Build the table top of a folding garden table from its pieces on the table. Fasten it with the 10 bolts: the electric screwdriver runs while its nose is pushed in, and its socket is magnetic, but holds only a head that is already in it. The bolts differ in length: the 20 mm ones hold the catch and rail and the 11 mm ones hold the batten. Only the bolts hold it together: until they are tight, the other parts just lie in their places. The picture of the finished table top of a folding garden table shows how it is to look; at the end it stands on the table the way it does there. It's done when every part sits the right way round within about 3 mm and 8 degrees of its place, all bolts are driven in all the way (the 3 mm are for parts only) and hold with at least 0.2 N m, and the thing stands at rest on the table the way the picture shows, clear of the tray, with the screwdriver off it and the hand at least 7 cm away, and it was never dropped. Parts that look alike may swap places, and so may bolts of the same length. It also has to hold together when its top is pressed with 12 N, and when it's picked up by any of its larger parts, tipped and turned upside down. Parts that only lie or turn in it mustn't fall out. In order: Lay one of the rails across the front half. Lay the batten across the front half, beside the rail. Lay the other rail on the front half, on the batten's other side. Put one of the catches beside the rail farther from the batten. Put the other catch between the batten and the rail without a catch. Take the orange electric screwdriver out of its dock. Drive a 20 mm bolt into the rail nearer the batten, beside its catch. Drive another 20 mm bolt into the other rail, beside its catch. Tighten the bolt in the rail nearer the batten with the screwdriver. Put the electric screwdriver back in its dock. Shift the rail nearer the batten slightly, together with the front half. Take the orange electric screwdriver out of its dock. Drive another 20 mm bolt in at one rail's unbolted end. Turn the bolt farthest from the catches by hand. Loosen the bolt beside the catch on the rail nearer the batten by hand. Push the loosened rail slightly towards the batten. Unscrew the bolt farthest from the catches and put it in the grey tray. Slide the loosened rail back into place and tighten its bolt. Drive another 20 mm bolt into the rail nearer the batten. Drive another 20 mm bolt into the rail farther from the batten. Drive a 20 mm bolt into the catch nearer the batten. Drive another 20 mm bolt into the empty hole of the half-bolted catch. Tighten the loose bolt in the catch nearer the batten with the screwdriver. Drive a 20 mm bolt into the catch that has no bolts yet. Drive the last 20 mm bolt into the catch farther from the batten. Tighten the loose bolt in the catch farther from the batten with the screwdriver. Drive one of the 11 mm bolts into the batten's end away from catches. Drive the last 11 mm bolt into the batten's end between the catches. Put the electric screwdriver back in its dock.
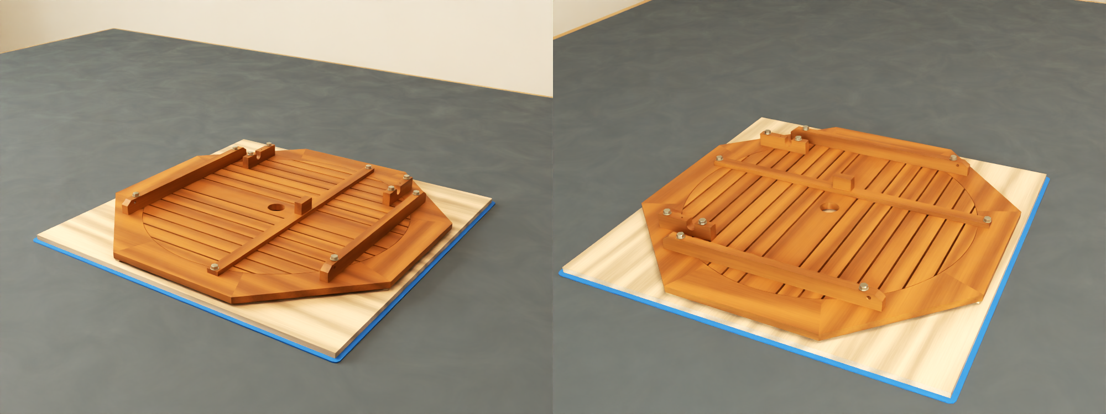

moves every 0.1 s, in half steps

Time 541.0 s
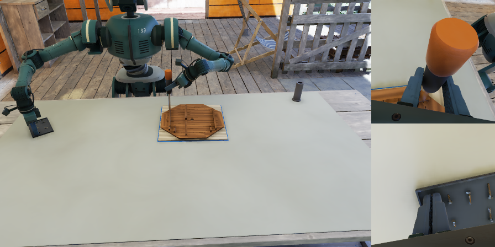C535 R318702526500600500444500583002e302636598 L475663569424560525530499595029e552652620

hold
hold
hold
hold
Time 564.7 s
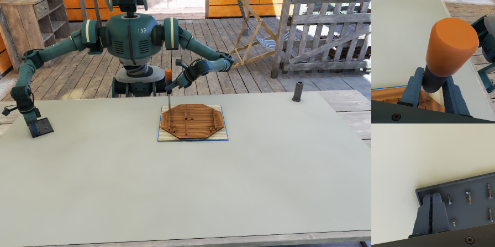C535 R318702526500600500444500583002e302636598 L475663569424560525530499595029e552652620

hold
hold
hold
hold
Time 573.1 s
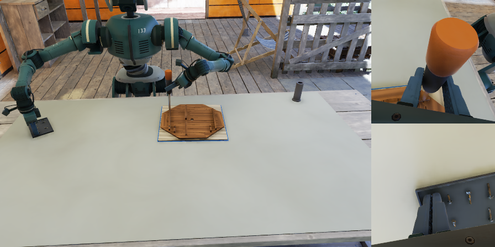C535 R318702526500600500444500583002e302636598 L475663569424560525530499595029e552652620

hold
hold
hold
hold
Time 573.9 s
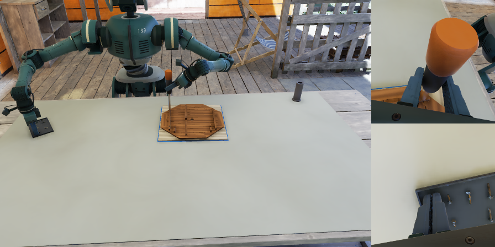C535 R318702526500600500444500583002e302636598 L475663569424560525530499595029e552652620

L500508496
hold
L502508498
L502508500
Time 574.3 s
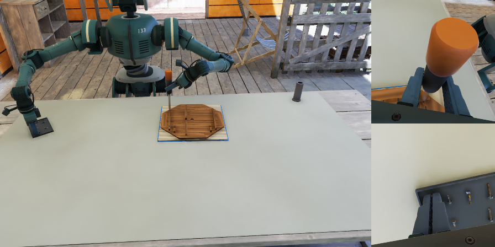C535 R318702526500600500444500583002e302636598 L475663569424559525531499595029e552652620

L502508502
L502508502
L502508504
L500508504
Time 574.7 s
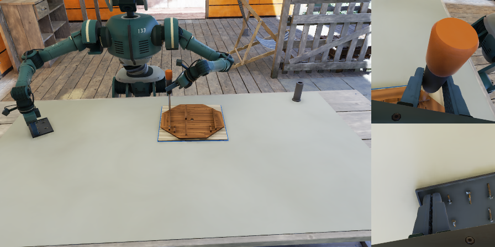C535 R318702526500600500444500583002e302636598 L476663569423559525530500595029e552652621

L498508504
L496508502
L496508502
L496508500
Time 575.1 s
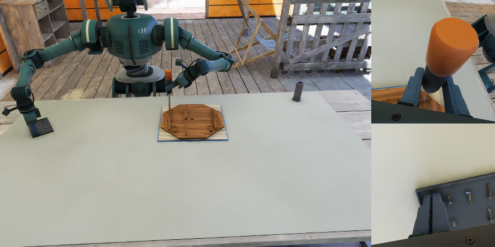C535 R318702526500600500444500583002e302636598 L475663569424560524530500595029e552652620

L496508498
L496508498
L498508496
hold
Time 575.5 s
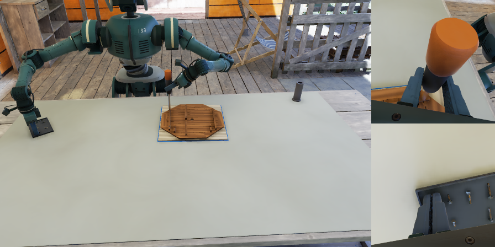C535 R318702526500600500444500583002e302636598 L475663569424560525531499595029e552652619

L500508496
L502508498
L500508502
hold
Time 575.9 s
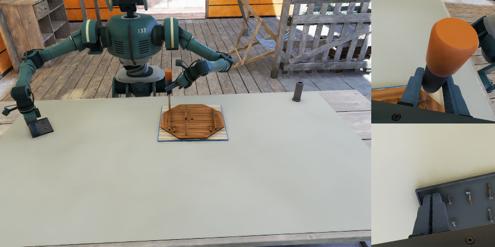C535 R318702526500600500444500583002e302636598 L475663569424559525530499595029e552652620

hold
hold
hold
hold
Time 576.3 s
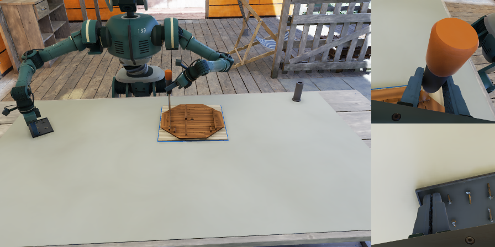C535 R318702526500600500444500583002e302636598 L475663569424560525530499595029e552652620

hold
hold
hold
hold
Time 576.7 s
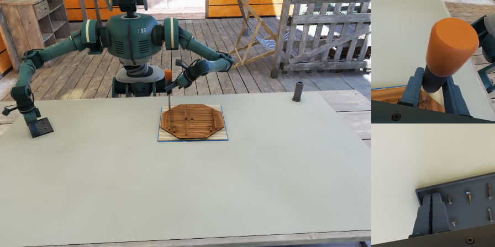C535 R318702526500600500444500583002e302636598 L475663569424560525530499595029e552652620

hold
hold
hold
hold
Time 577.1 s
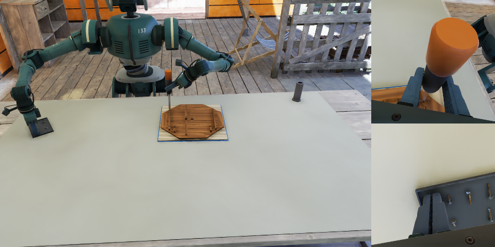C535 R318702526500600500444500583002e302636598 L475663569424560525530499595029e552652620

hold
hold
hold
hold
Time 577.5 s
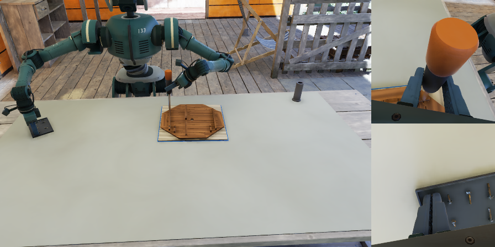C535 R318702526500600500444500583002e302636598 L475663569424560525530499595029e552652620

hold
hold
hold
hold
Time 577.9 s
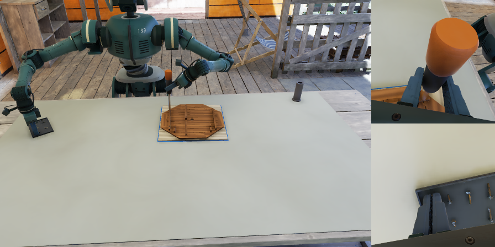C535 R318702526500600500444500583002e302636598 L475663569424560525530499595029e552652620

hold
hold
hold
hold
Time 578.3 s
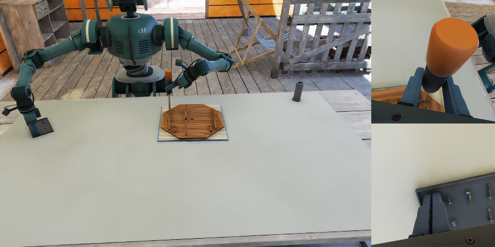C535 R318702526500600500444500583002e302636598 L475663569424560525530499595029e552652620

hold
hold
hold
hold
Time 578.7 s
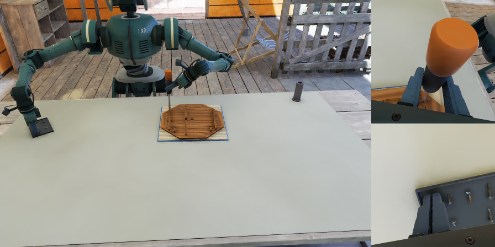C535 R318702526500600500444500583002e302636598 L475663569424560525530499595029e552652620

hold
hold
hold
hold
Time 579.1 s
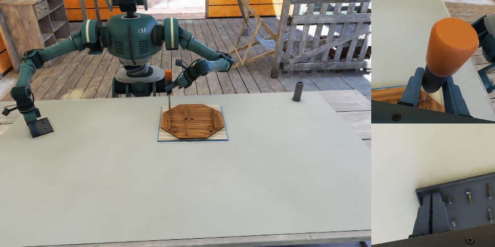C535 R318702526500600500444500583002e302636598 L475663569424560525530499595029e552652620

hold
hold
hold
hold
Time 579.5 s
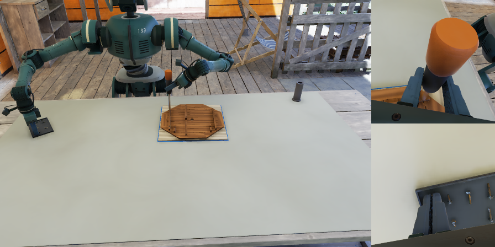C535 R318702526500600500444500583002e302636598 L475663569424560525530499595029e552652620

hold
hold
hold
hold
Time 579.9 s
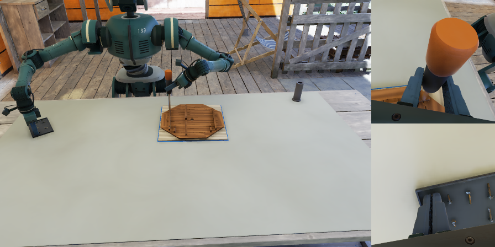C535 R318702526500600500444500583002e302636598 L475663569424560525530499595029e552652620

hold
hold
hold
hold
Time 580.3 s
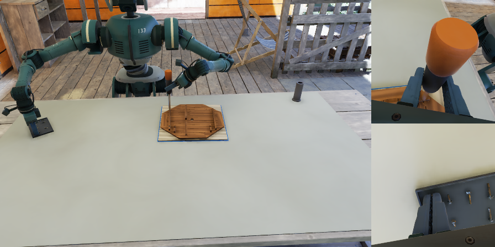C535 R318702526500600500444500583002e302636598 L475663569424560525530499595029e552652620

hold
hold
hold
hold
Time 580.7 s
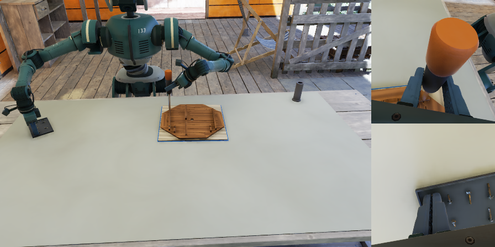C535 R318702526500600500444500583002e302636598 L475663569424560525530499595029e552652620

hold
hold
hold
hold
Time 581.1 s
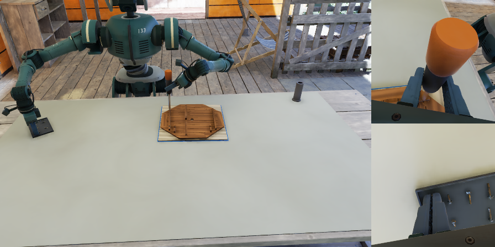C535 R318702526500600500444500583002e302636598 L475663569424560525530499595029e552652620

hold
L500504502
L500500502
L500494500
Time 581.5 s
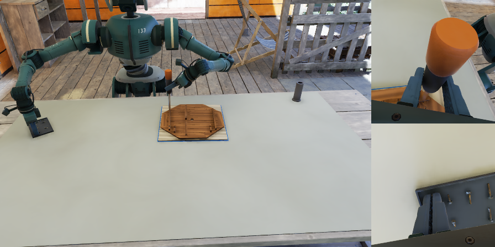C535 R318702526500600500444500583002e302636598 L475663569424560525530499595029e552652620

L500488500
L500480502
L500472500
L500474498
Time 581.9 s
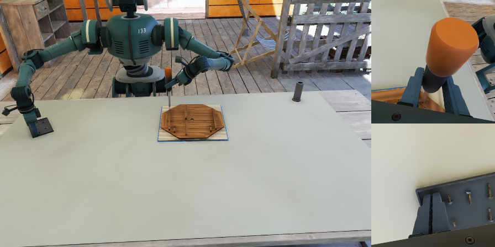C535 R318702526500600500444500583002e302636598 L475659569424560525531499595029e552651619

L500478494
L498482490
L499486488500500500500
L499494488
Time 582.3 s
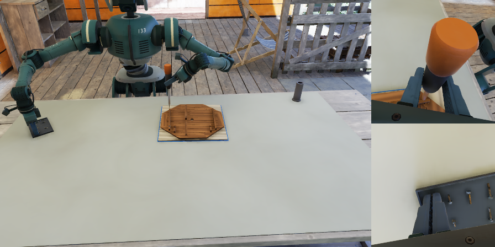C535 R318702526500600500444500583002e302636598 L475655567424560525531499595029e552650616

L498498492
hold
L500498498
hold
hold
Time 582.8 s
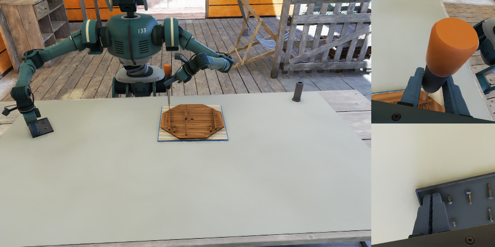C535 R318702526500600500444500583002e302636598 L475655566424560525531499595029e551651614

hold
hold
hold
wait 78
R500500500500500500515
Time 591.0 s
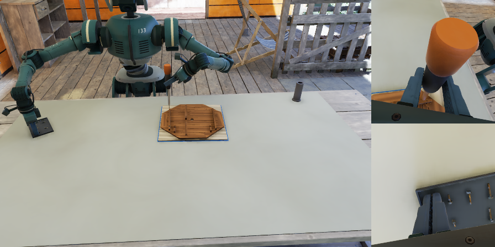C535 R318702526500600500444500583002e302636598 L475655566424560525531499595029e551651614

R500500500500500500510 L504494498
L510488494
R500494500 L521478487
R500484500500500500518 L531468479
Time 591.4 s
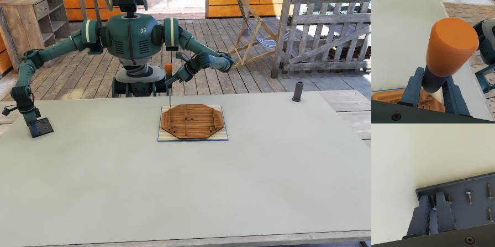C535 R318702526500600500444500583012e302636598 L477652564424560525531499595029e551650614

R498468500 L537458472
R500452500 L540452468
R500440502 L540450470
R500436502 L537456472e503468478
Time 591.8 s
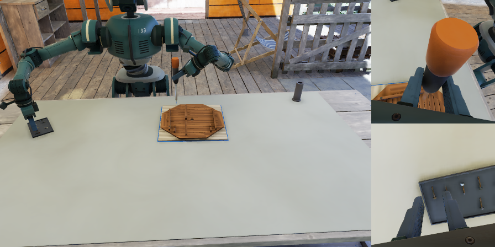C535 R318692526500600500444500583030e301633599 L486643558424560525531499595029e550646608

R500446500 L527466477
R500464500 L519476485
R500482500 L508488492
R500492500 L502494498
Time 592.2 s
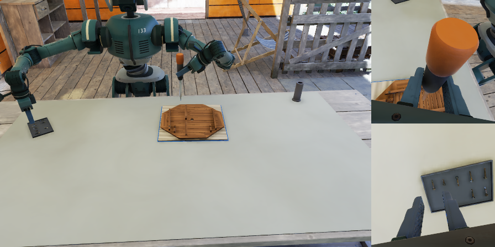C535 R318683526500600500444500583030e301631599 L490637554424560525531499595029e551642605

hold
hold
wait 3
B500503500
B500509500
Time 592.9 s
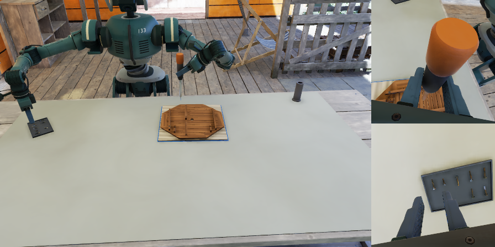C535 R318683526500600500444500583030e301631599 L490637554424560525531499595029e551642605

B500516500
B500522500
B500527500
B500531500
